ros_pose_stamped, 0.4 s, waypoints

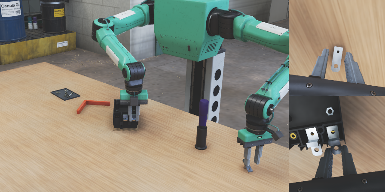R 594 137 829, -3 -3 -100, -72 69 0, 17. L 519 642 802, 0 1 -100, 88 -47 0, 30. Camera 1588 1117 1479, -68 -63 -37, -68 73 1
right_pose: {position: {x: 0.5938, y: 0.1373, z: 0.8289}, orientation: {x: 0.392, y: -0.920, z: 0.009, w: 0.023}}
right_gripper: {position: 0.0169}
left_pose: {position: {x: 0.5194, y: 0.6419, z: 0.8022}, orientation: {x: -0.857, y: -0.514, z: 0.000, w: 0.003}}
left_gripper: {position: 0.0299}

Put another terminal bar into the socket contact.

right_pose: {position: {x: 0.5923, y: 0.1347, z: 0.8278}, orientation: {x: 0.392, y: -0.919, z: 0.010, w: 0.023}}
right_gripper: {position: 0.0000}
left_pose: {position: {x: 0.5204, y: 0.6406, z: 0.7954}, orientation: {x: -0.858, y: -0.514, z: 0.000, w: 0.003}}
